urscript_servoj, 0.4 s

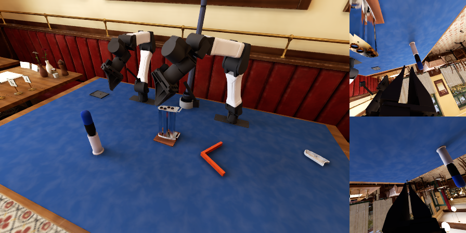R joints 5 -32 120 55 115 34, 303 -330 190, 59 -38 -71, 60 80 7, 6. L joints 35 20 60 62 66 -61, 432 -1 250, 24 -66 -72, 92 -10 39, 14. Camera 900 226 560, -77 -26 -58, -35 94 4
servoj([0.0857, -0.5660, 2.0885, 0.9521, 2.0136, 0.5988]) # right
rq_move(235) # right
servoj([0.6098, 0.3528, 1.0388, 1.0781, 1.1548, -1.0643]) # left
rq_move(206) # left

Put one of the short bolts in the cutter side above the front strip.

servoj([0.3926, -0.5413, 2.0991, 0.8022, 2.0142, 0.4680]) # right
rq_move(247) # right
rq_move(207) # left
